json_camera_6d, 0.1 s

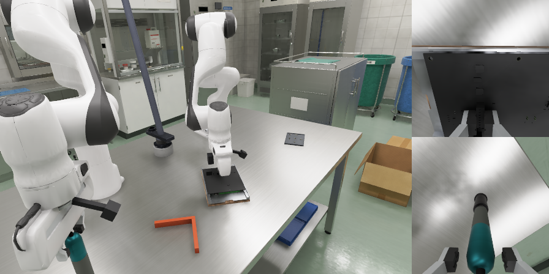R -266 203 484, 5 91 41, 2 41 -91, 52. L 62 140 1014, 5 91 40, 13 39 -91, 8. Camera 585, -5 -91 -41
{"right": {"position": [-0.266, 0.203, 0.484], "rotation": [0.998, -0.059, 0.000, 0.024, 0.412, -0.911], "gripper": 0.052}, "left": {"position": [0.062, 0.140, 1.014], "rotation": [0.990, -0.103, 0.101, 0.134, 0.395, -0.909], "gripper": 0.008}}

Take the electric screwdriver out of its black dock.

{"right": {"position": [-0.264, 0.211, 0.488], "rotation": [0.998, -0.062, 0.000, 0.025, 0.409, -0.912], "gripper": 0.052}, "left": {"position": [0.062, 0.142, 1.015], "rotation": [0.989, -0.103, 0.101, 0.134, 0.393, -0.909], "gripper": 0.000}}
